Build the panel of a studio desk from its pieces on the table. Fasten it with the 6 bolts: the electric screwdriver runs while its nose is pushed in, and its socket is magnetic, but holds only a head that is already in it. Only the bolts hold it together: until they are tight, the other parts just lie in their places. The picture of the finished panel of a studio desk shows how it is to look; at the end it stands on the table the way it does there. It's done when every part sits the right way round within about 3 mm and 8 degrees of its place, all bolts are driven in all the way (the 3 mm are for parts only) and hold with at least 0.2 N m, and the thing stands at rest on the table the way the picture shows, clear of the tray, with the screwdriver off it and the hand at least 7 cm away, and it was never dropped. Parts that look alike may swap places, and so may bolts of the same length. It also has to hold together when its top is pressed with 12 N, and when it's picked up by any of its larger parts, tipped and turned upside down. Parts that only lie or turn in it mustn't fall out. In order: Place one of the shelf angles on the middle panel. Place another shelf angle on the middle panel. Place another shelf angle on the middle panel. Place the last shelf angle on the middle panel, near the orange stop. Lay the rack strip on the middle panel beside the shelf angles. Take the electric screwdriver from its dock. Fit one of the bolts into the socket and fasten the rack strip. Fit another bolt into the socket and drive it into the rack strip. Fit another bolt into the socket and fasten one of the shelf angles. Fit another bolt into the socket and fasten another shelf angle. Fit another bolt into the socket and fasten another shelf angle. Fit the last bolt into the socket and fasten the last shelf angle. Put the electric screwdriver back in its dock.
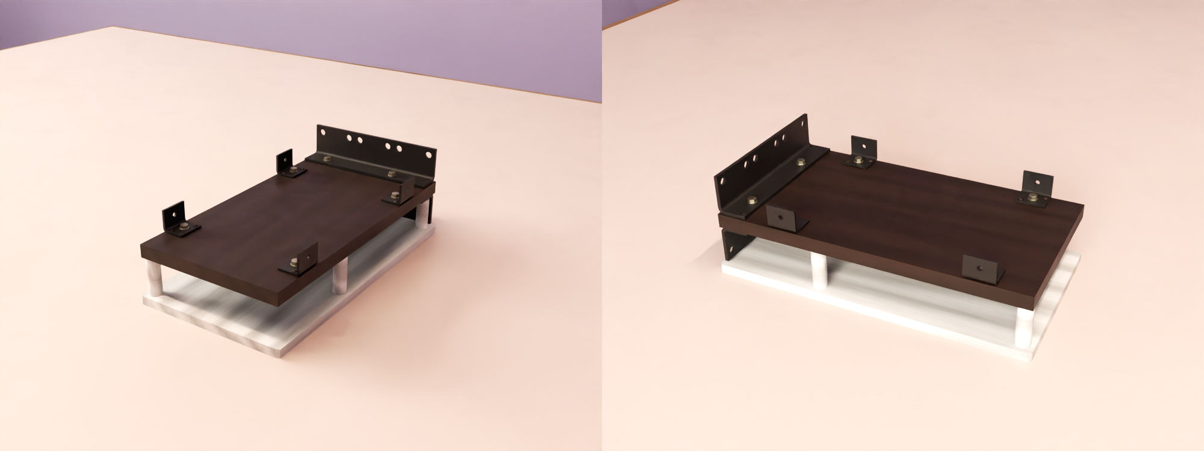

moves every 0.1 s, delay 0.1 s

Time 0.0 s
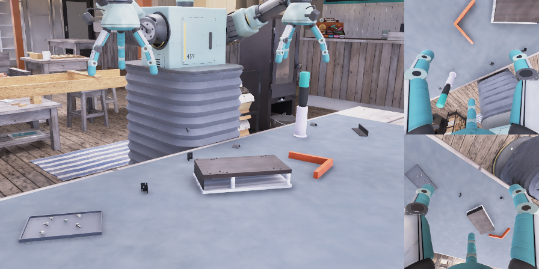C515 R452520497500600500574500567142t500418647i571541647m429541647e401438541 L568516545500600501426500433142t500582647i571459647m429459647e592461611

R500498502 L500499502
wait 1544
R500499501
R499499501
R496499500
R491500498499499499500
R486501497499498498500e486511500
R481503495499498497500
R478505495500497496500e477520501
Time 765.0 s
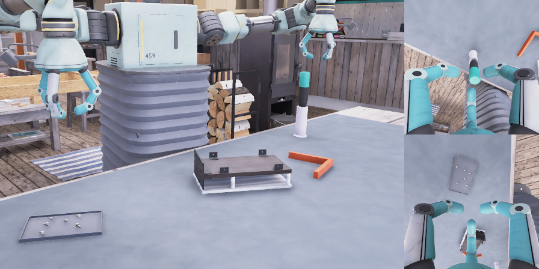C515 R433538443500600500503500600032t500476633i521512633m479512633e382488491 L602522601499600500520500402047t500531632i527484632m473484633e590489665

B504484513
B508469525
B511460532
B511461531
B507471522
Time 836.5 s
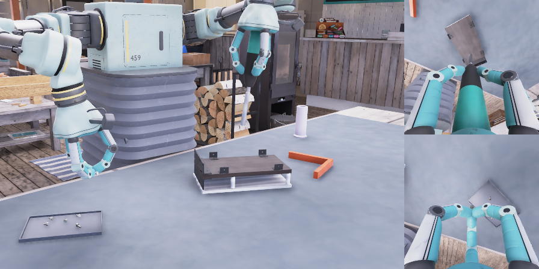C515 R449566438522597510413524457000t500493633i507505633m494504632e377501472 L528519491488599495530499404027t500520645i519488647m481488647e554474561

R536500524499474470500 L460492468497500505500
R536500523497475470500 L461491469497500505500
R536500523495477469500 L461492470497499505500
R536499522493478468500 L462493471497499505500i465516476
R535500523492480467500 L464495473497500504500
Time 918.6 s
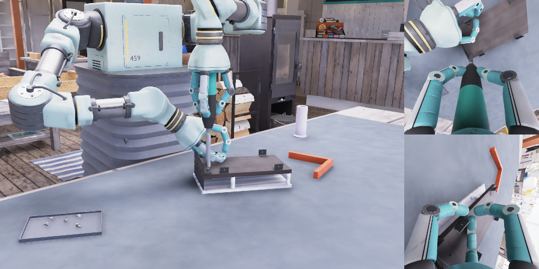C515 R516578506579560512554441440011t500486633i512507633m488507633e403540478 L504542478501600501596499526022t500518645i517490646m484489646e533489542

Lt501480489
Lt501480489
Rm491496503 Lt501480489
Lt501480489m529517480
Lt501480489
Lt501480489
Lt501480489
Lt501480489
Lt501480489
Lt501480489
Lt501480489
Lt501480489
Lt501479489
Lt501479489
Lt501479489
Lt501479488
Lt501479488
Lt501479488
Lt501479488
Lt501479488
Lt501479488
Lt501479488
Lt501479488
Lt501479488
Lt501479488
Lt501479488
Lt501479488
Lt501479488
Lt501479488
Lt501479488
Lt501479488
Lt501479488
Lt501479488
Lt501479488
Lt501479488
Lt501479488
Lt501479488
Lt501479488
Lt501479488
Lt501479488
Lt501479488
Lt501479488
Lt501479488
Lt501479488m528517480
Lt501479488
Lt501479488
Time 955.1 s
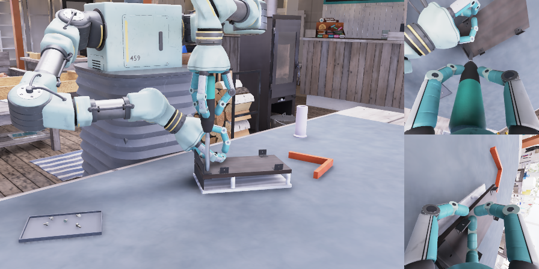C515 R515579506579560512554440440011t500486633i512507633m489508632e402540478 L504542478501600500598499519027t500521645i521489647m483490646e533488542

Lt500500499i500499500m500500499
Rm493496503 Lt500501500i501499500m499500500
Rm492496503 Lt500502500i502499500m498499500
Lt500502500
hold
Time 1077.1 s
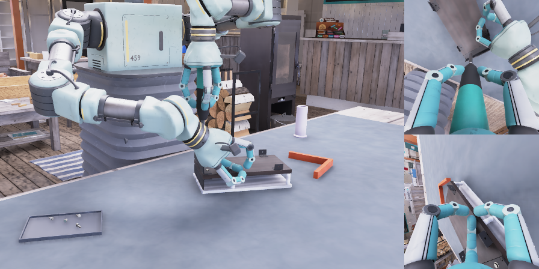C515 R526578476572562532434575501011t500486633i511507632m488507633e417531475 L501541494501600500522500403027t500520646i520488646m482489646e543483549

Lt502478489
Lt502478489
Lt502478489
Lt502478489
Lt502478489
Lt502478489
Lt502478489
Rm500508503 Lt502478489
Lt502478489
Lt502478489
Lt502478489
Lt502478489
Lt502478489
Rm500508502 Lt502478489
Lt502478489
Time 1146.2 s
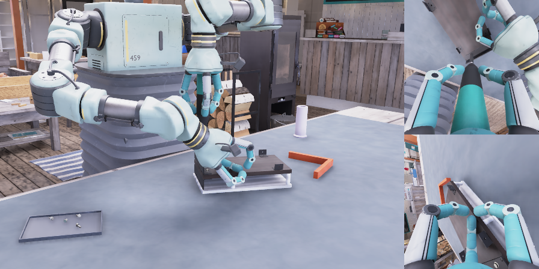C515 R526578476571562532434575502011t500486633i511507632m488507633e417531475 L501544495500600499518499402031t500523646i521488647m480489646e545486550

hold
hold
hold
Rm502510503
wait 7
Rm501511502
hold
hold
hold
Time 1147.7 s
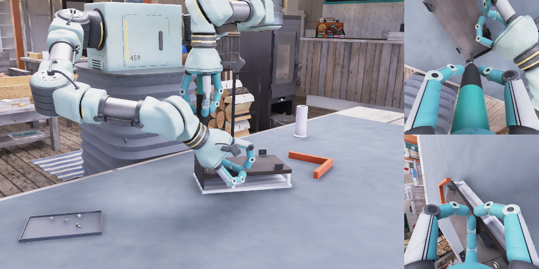C515 R526578476571562532434575502011t500486633i511507632m488507633e417531475 L501544495500600499518499402031t500523646i521488647m480489646e545486550

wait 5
Lm504503499
hold
hold
Rm502510503
hold
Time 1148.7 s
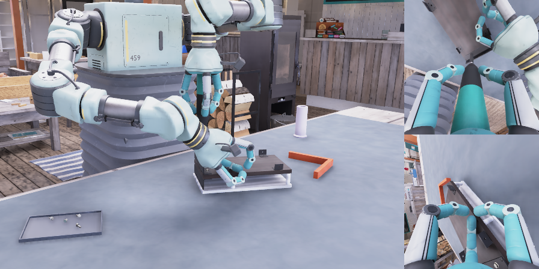C515 R526578476571562532434575502011t500486633i511507632m488507633e417531475 L501544495500600499518499402031t500523646i521488647m480489647e545486550

hold
hold
hold
Lm504502498
hold
hold
hold
hold
hold
hold
hold
hold
Rm502511502
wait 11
Lm505503498
Lt500490496i486509493m514508493
L500500501t500481491i475515485m525514485
Lt500474487i468519478m532518478
Lt500475487i468518478
L500497501
L500494501
L500486501
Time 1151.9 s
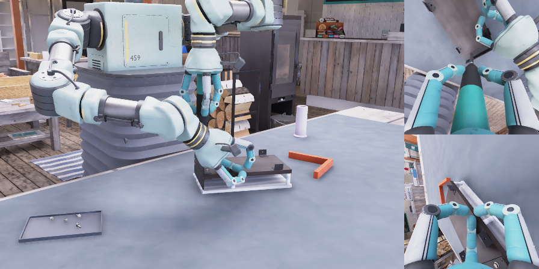C515 R526578476571562532434575502011t500486633i511507632m488507633e417531475 L501544495500600499518499402027t500522646i519489646m481490646e545486550

L500476500
L501471500500500500500
Rt500498500i502501500m500511502 L501475501
R500502502m499512502 L501484501
R499496501t500498500i502501500
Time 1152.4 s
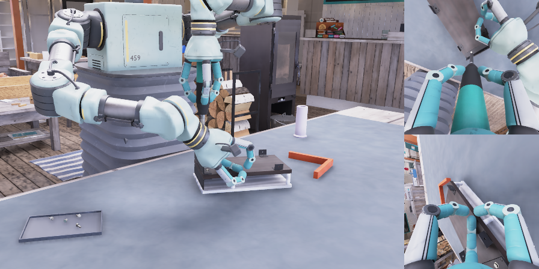C515 R526578476571562532434575502011t500486633i512507632m488507633e417531475 L501536494500600499518499402027t500522646i519489646m481490646e544480550

R495486500499500501500
R488476498499501503500
R475474493499502507500m500507501
R461480488499504512500t500501500m499493499
R450489482500505516500m500491499 L500497502
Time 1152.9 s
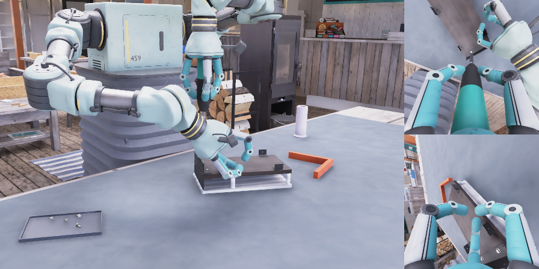C515 R523572475569565531431573502020t500484633i513508632m488519634e413525473 L501535494500600499518499402027t500522646i519489646m481490646e544479551

R445494479500506518500m500491498
R444496477500506518500m500495499
R443496477499506519500i499499500m501497499
R443495477499506519500
R442494477498506519500
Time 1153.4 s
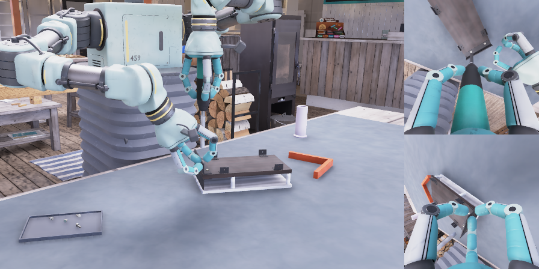C515 R498570464553581525415553508014t500485633i513508632m487508633e400513470 L501535494500600499518499402027t500522646i519489646m481490646e544479551

R443495477498507518500
R443496477498507518500t500501500i499500500m500499500 Lm531516478
R444496478497508518500t500502499i498499499m502498499
R444496478497508518500t500501500i499500500m501499500
R445495479496508518500
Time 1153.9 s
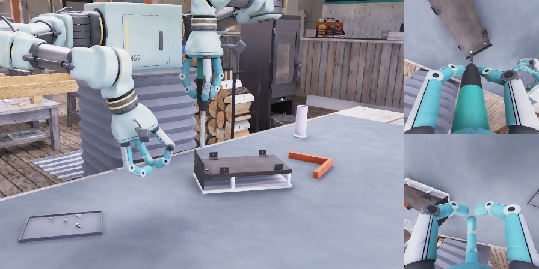C515 R472569453531593518405528517012t500486633i512507632m488507632e389503469 L501535494500600499518499402027t500521646i519489646m481490646e544479551

R444495479496508517500
R445497480496507516500 Li468517477
R447501481496507515500
R456507485496505513500
R466511488497504510500
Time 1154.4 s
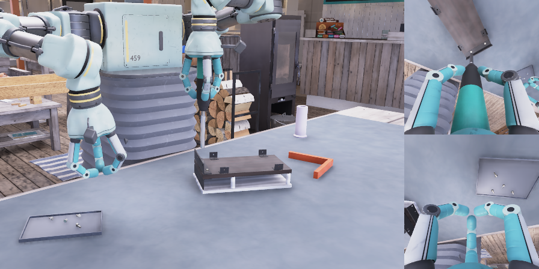C515 R446569443508599510404505528011t500486633i511507632m489506632e381496471 L501535494500600499518499402027t500521646i519489646m481490646e544479551

R476517493498502506500
R483520495499502503500
R486524496
R488524496
R490523497
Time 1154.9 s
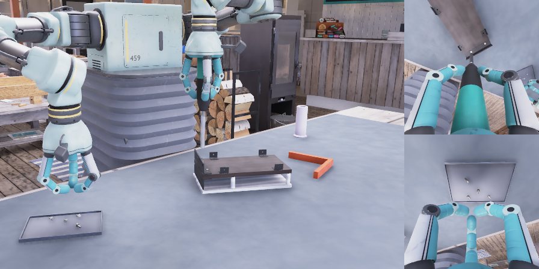C515 R434577439499600507405497532011t500486633i511507632m489506632e378499472 L501535494500600499518499402027t500521646i519489646m481490646e544479551

R492519498
R495512499
R497505500
R500500501
hold
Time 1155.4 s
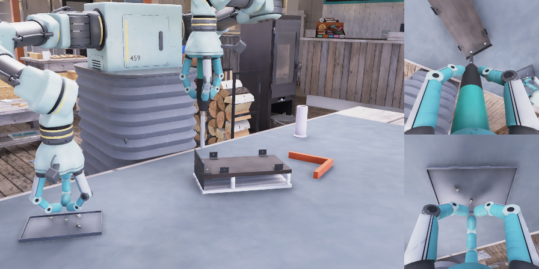C515 R431585437499600507405497532011t500486633i511507632m489506632e377503472 L501535494500600499518499402027t500521646i519489646m481490646e544479551

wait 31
Lm532516478
hold
hold
hold
hold
hold
hold
hold
hold
hold
hold
hold
hold
hold
hold
hold
hold
Li467517477
hold
hold
hold
hold
hold
hold
hold
hold
hold
hold
hold
Lm532515478
hold
hold
hold
hold
hold
hold
hold
Li467516477
hold
Lm532516478
hold
hold
hold
hold
hold
hold
hold
hold
hold
hold
hold
hold
hold
hold
hold
hold
hold
hold
hold
hold
Li467517477
hold
hold
hold
hold
R500502501500503501500
R501506500500507501500
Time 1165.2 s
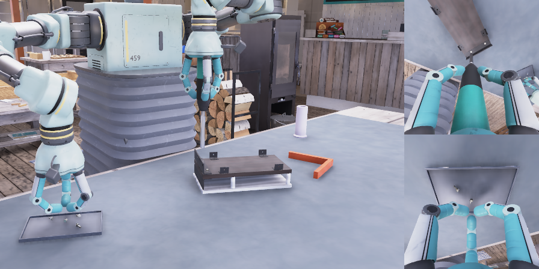C515 R431585437499600507405497532011t500486633i511507632m489506632e377503472 L501535494500600499518499402027t500521646i519488646m481489646e544479551

R501510500500511500500
R502512501500512500500
R501511502500510500500
R501508502
R501504501499502500500
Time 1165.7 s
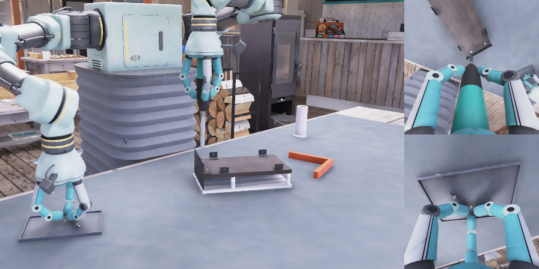C515 R432590437499600508411496545011t500486633i511507632m489506632e379506472 L501535494500600499518499402027t500521646i519488646m481489646e544479551

R501501501
hold
hold
Rt500504501i497497501m504498501
hold
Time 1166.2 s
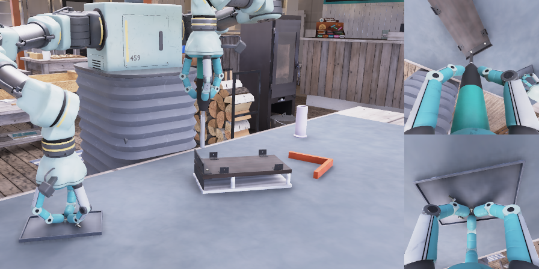C515 R432591436500600507412496547010t500487632i511507632m489506632e379506472 L501535494500600499518499402027t500521646i519488646m481489646e544479551

Rt500504500i496497500m504498500 Lt501477488
Rt500504500i496498500m505497499
Rt500504500i496498500
Rt500499500i499500500m501499499
Rt500501498i497498497m503498497
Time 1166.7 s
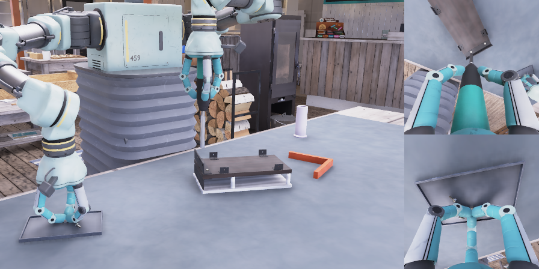C515 R432591436500600507412497547000t500492633i507504633m493504633e379506472 L501535494500600499518499402027t500521646i519488646m481489646e544479551

Rt500502497i496497496m504497496
Rt500503498
hold
Rm504498497 Lt501477488
Lt501477488
Lt501477488
Lt501477488
Lt501477488
Lt501477488
Rt500503499 Lt501477488
Lt501477488
Lt501477488
Lt501477488
Lt501477488
Lt501477488
Lt501477488
Lt501477488
Lt501477488
Lt501477488
Lt501477488
Lt501477488
Lt501477488
Lt501477488
Lt501477488
Lt501477488
Lt501477488
Lt501477488
Lt501477488
R499497503 Lt501477488
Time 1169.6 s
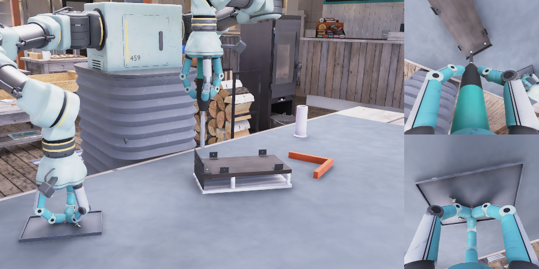C515 R432591436500600507412497547000t500492632i507504632m494504632e379507472 L501535494500600499518499402027t500521646i519488646m481489646e544479551

R499491502 L500497501t501477488
R501481503 L499496500500500501500t501477488
R506469506 L499494498t501477488
R513460511e503479498 L498492497500500502500t501477488
R522454517500499499500 L497490495499500503500t501477488
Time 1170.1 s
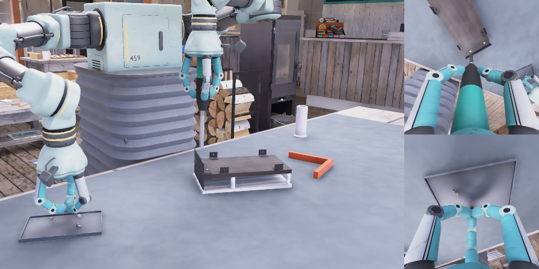C515 R433584437500600507412496547000t500492632i507504632m494504632e378504472 L501534493499600499518500402027t500521646i519489646m481489646e543479550

R528454522501494496500 L496489493499500504500t501477488
R532461526503485491500 L496488491499500505500t501477488
R531471526504477485500 L494486489499500505500t501477488
R528482524503471481500 L493483487499500505500t501477488
R524489521502470478500 L492482486499500506500t501477488
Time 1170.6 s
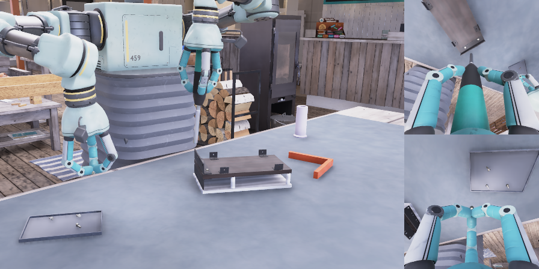C515 R446568447510599511404507529000t500492632i507504632m494504632e378496472 L498530489492600499518500402027t500521646i519488646m481489646e541478549

R522494520501469477500 L491482486499500506500t501477488
R522495518499470476500 L491482486499500507500t501477488
R520497518497471476500 L493482486499500506500t501477488
R519498517495472475500 L494481487499500506500t501477488
R518499517493473474500i496496497 L494482487499500506500t501477488
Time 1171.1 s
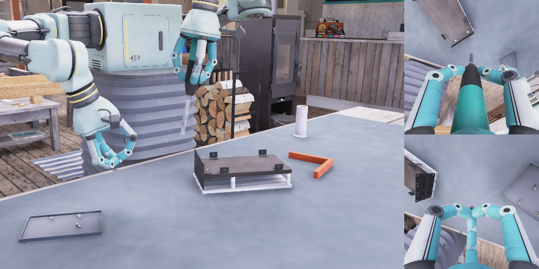C515 R457565455537590521410541483000t500492632i507504632m494504632e372501474 L494523481483598498518501402027t500521646i519489646m481489646e536476546

R518499517492473473500 L493483488499500506500t501477488
R518499516490474473500i496497498 L493486489499500506500t501477488
R518499516489476473500 L494490491499500505500t501477488
R519499516487477472500i496497497 L495497492499500504500t501477488
R519499517486478472500 L495503495t501477488
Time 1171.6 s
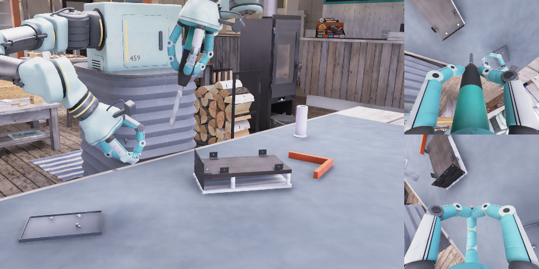C515 R465565462561573530448565445000t500492632i507504632m494504632e367509476 L491517475474597497518502402027t500521646i519489646m481489646e529474543

R519500517484479471500 L495508498t501477488
R519500517484481471500 L496509501t501477488
R519500517483483471500 L498508502t501477488
R518500515484486474500 L499506502t501477488
R514500512486490479500 L500503502t501477488
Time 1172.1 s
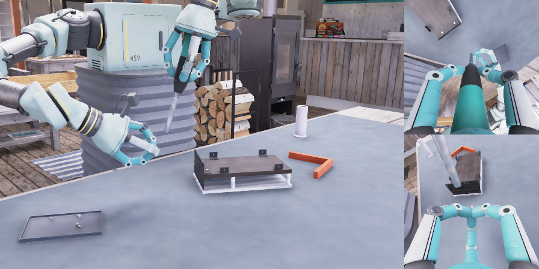C515 R474565469579550536497561421000t500492632i507504632m494504632e366520479 L489521474473596496517501402027t500521646i519489646m481489646e528477542

R509499508491494486500e504514503 Lt501477488
R504499505495497493500 Lt501477488
L500498503t501477488
Lt501477488
Lt501477488
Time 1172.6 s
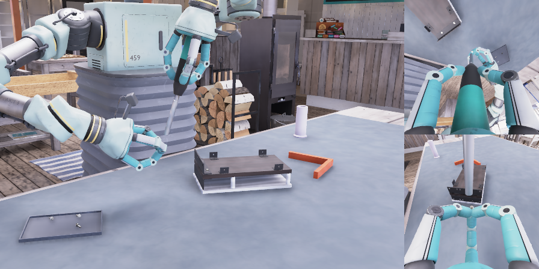C515 R478565472584541537513551415000t500492632i507504632m494504632e367526481 L489522474473596496518501402027t500521646i519489646m481489646e528478542

L500498502t501477488
R500498502 Lt501477488
Lt501477488i467517476
Lt501477488
Lt501477488
Lt501477488
Lt501477488
Lt501477488
Lt501477488
Lt501477488
Lt501477488
Lt501477488
Lt501477488
Lt501477488
Lt501477488
Lt501477488
Lt501477488
Lt501477488
Lt501477488
Lt501477488
Lt501477488
Lt501477488
Lt501477488
Lt501477488
Lt501477488
Lt501477488
Lt501477488
Lt501477488
Lt501477488
Lt501477488
Lt501477488
Lt501477488
Lt501477488
Lt501477488
Lt501477488
Lt501477488
Lt501477488
Lt501477488
Lt501477488
Lt501477488
Lt501477488
Lt501477488
Lt501477488
Lt501477488
Lt501477488
Lt501477488
Lt501477488
Lt501477488
Lt501477488
Lt501477488
Lt501477488
Lt501477488
Lt501477488
Lt501477488
Lt501477488
Lt501477488
Lt501477488
Lt501477488
Lt501477488
Lt501477488
Lt501477488
Lt501477488
Lt501477488
Lt501477488i466516476
Lt501477488
Lt501477488
Lt501477488
Lt501477488
Lt501477488
Lt501477488
Lt501477488
Lt501477488
Lt501477488
Lt501477488
Lt501477488
Lt501477488
Lt501477488
Lt501477488
Lt501477488
Lt501477488
Lt501477488i466517475
Lt501477488
Lt501477488
Lt501477488
Lt501477488
Lt501477488
Lt501477488
Lt501478488
Lt501478488
Lt501477488
Lt501477488
Lt501477488
Lt501478488
Lt501478488
Lt501478488
Lt501477488
Lt501477488
Lt501478488
Lt501478488
Lt501478488
Lt501478488
Lt501478488
Lt501478488
Lt501478488
Lt501478488
Lt501478488
Lt501478488
L499500502t501478488
L498503501t501478488
L498508501t501478488
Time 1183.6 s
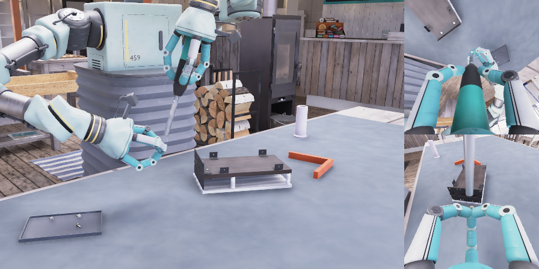C515 R478565472583541537513551415000t500492632i507504632m494504632e366525481 L489522474473596496518501402027t500521646i519488646m481489646e528478542

L498510500t501478488
L498510500t501478488
L498508500t501478488
L499504501t501478488
L499501502t501478488
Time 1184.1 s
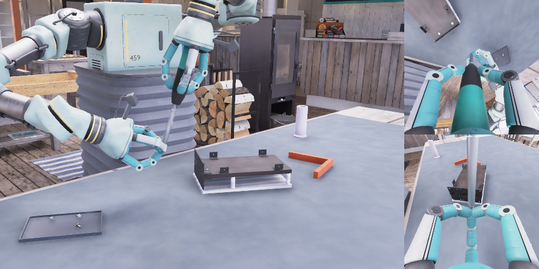C515 R478565472583541537513551415000t500492632i507504632m494504632e366526481 L488527473473596497518501402027t500521646i519488646m481489646e528481541

Lt501478488
Lt501478488
Lt501478488
Lt501478488
Lt501478488
Lt501478488
Lt501478488
Lt501478488
Lt501478488
Lt501478488
Lt501478488
Lt501478488
Lt501478488
Lt501478489
Lt501478489
Lt501478488
Lt501478488
Lt501478488
Lt501478489
Lt501478489
Lt501478489
Lt501478489
Lt501478488
Lt501478488m532515478
Lt501478489i466518475
Lt501478489
Lt501478489
Lt501478488
Lt501478488
Lt501478488i466517475
Lt501478489
Lt501478489
Lt501478489
Lt501478489
Lt501478489
Lt501478488
Lt501478488
Lt501478489
Lt501478489
Lt501478489
Lt501478489
Lt501478489
Lt501478489m532516478
Lt501478489
Lt501478489
Lt501478489
Lt501478489
Lt501478489
Lt501478489
Lt501478489
Lt501478489
L500499502t501478489
L500500502500501500500t501478489
L500501502499503500500t501478489
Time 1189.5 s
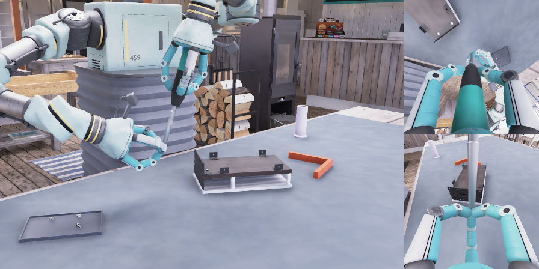C515 R478565472583541537513551415000t500492632i507504632m494504632e366525481 L488528472473596496518501402027t500521646i519489646m481489646e528482541

L499500502498507500500t501478489
L500499503496512500500t501478489
L500499503495517499500t501478489
L500498503494520499500t501478488
L500498502494522499500t501478489
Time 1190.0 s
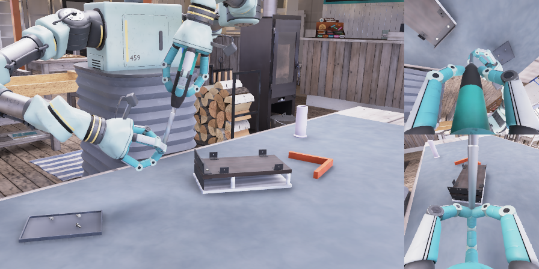C515 R478565472583541537513551415000t500492632i506504632m494504632e366526481 L488529473473596496501497400027t500521646i519489646m481489646e528482541

L500498502494522499500t501478489
L500498503493522499500t501478489
L500498503493521499500t501478489
L500498503494521499500t501478489
L500498502494521499500t501478489
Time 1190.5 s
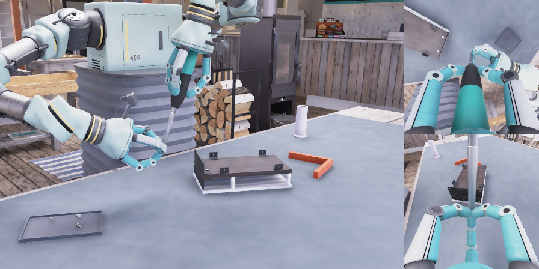C515 R478565472583541537513551415000t500492632i506504632m494504632e366526481 L488529473473596496468487406027t500521646i519489646m481489646e528481541

L500498502494521499500t501478489
L500498502494521499500t501478489
L500498503494521499500t501478489
L500498503493522499500t501478489
L500498503493522499500t501478489
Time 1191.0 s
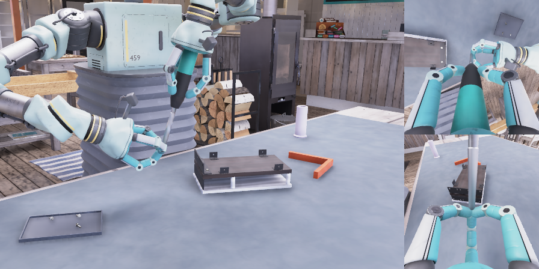C515 R478565472583541537513551415000t500492632i506504632m494504632e367526481 L487529473473596496439480423027t500521646i519489646m481489646e528481541

L500499503494521499500t501478489e497504498
L500499502494521499500t501478489
L500499502494521499500t501478489
L500499503494522499500t501478489
L500499503494521499500t501478489
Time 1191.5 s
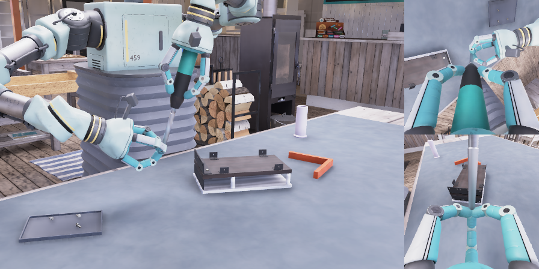C515 R478565472583541537513551415000t500492632i506504632m494504632e366526481 L487529473472596496417474450027t500521646i519489646m481489646e528481541

L500500503494521499500t501478489
L500499503495518499500t501478489
L500499503496515499500t501478489
Lt501478489
L500499503499504499500t501478489
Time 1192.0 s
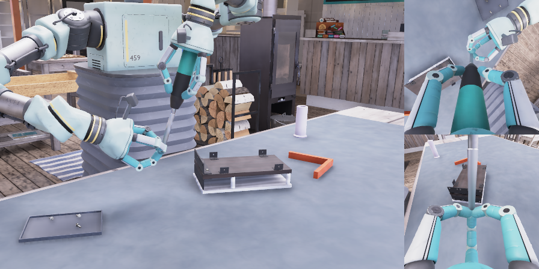C515 R478565472583541537513551415000t500492632i506504632m494504632e367526481 L487529473472596496407472478027t500521646i519489646m481489646e529481541

Lt501478489
Lt501478489
Lt501478489
Lt501478489
Lt501478489
Lt501478489
Lt501478489
R500498501 Lt501478489
R500499501 Lt501478489
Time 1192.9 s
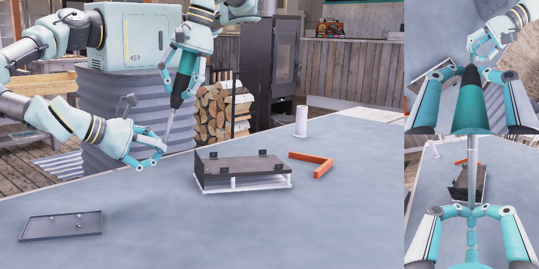C515 R478565472583541537513551415000t500492632i506504632m494504632e367526481 L487529473472596496406472480027t500521646i519489646m481489646e529481541

R500500501t500502499i497498498m504498498 Lt501478489
R499501501i498498498m503498498 Lt501478488
R499503501t500501500i498498499 Lt501478488
R498506501i499499499m502499498 L500497502500500500500t501478488
R497509501 Lt501478489
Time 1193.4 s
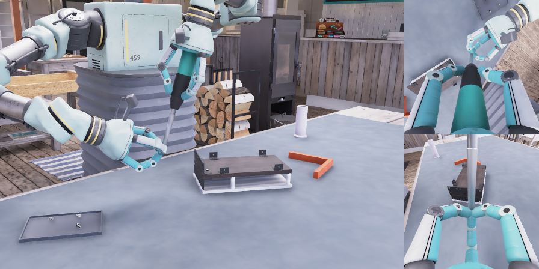C515 R478566472584541537513551415000t500492632i507504632m493504633e367526481 L487530473473596496406472480027t500521646i519489646m481489646e529481541

R496510501i499499499m501499499 Lt501478489
R497508501 Lt501478489
Lt501478489
Rm502499499 Lt501478489
R500499502 Lt501478489
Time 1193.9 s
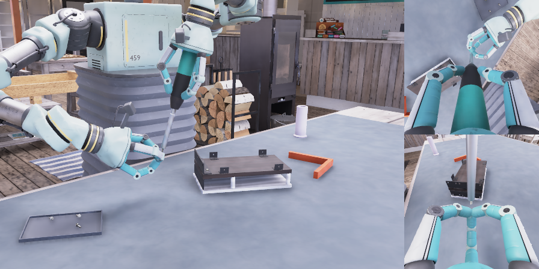C515 R476570471583541537513551415000t500492632i507504632m493504633e367528481 L487530473472596496406472480027t500521646i519489646m481489646e529481541

Lt501478489
Lt501478489
Lt501478489
Lt501478489
Lt501478489
Lt501478489
Lt501478489
Lt501478489
Lt501478489
Lt501478489
Lt501478489
Lt501478489
Lt501478489
Lt501478489
Lt501478489
Lt501478489
Lt501478489
Lt501478489
Lt501478489
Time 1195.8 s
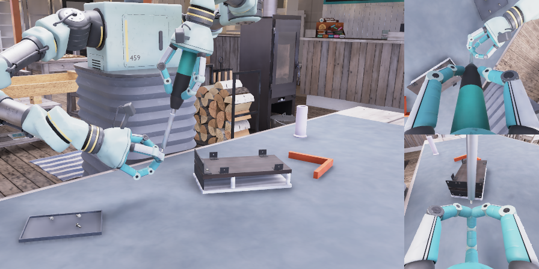C515 R476570471583541537513551415000t500492633i507504632m493504633e366528482 L487529473472596496406472480027t500521646i519489646m481489646e528481541

Lt501478489
Lt501478489
Lt501478489
Lt501478489
Lt501478489
Lt501478489
Lt501478489
Lt501478489
Lt501478489
Lt501478489
Lt501478489
Lt501478489
Lt501478489
Lt501478489
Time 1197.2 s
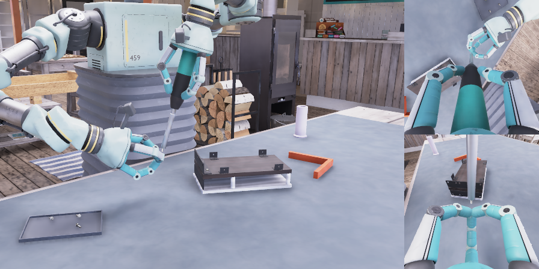C515 R476570471583541537513551415000t500492633i507504632m493504633e366528482 L487529473472596496406472480027t500521646i519489646m481489646e528481541

Lt501478489
Lt501478489
Lt501478489
Lt501478489
Lt501478489
Lt501478489
Lt501478489
Lt501478489
